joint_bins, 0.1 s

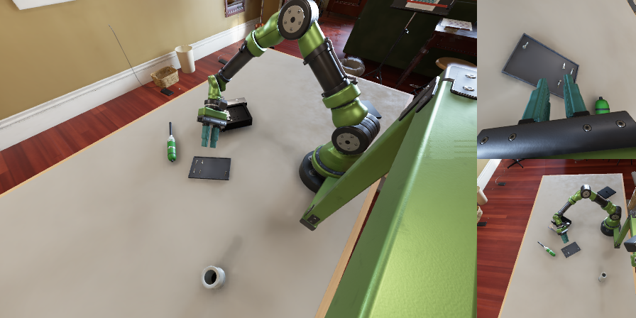R joints 5 45 16 94 14 82 -23, 376 201 70, -39 67 -63, 37 74 56, 24. Camera 28 444 537, 38 -45 -81, -76 -65 0

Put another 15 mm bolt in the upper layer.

125 131 127 126 132 131 139 66
